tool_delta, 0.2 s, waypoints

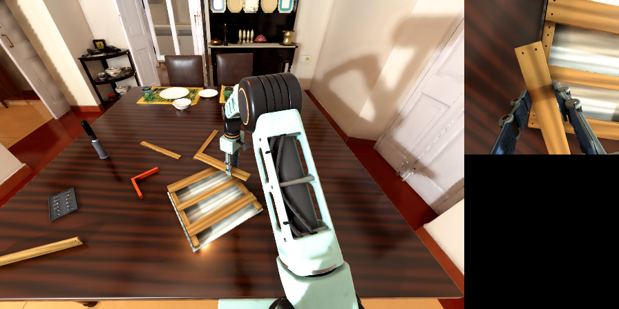R 2 593 592, 1 100 -1, -54 0 -84, 43. Base. Camera 690, 0 66 75, 100 0 0

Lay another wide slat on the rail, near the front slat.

R492515499500500469491
